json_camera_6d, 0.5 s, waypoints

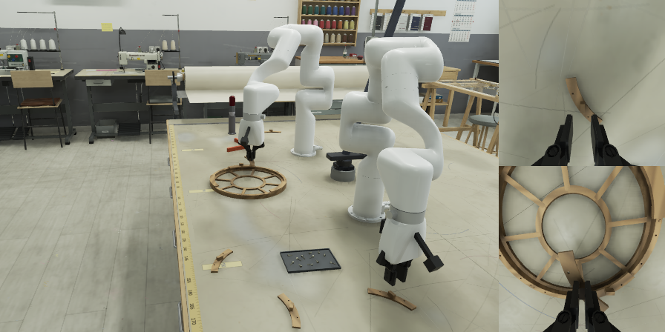R 7 -49 1674, -3 93 36, -95 -13 28, 7. L 348 253 959, -2 93 36, -90 13 -41, 25. Camera 645, 2 -93 -35
{"right": {"position": [0.007, -0.049, 1.674], "rotation": [-0.308, 0.332, -0.892, -0.951, -0.133, 0.279], "gripper": 0.007}, "left": {"position": [0.348, 0.253, 0.959], "rotation": [0.426, 0.332, -0.841, -0.904, 0.135, -0.405], "gripper": 0.025}}

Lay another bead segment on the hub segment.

{"right": {"position": [0.112, -0.021, 1.643], "rotation": [-0.307, 0.333, -0.892, -0.951, -0.130, 0.279], "gripper": 0.000}, "left": {"position": [0.348, 0.253, 0.959], "rotation": [0.427, 0.332, -0.841, -0.904, 0.135, -0.405], "gripper": 0.025}}
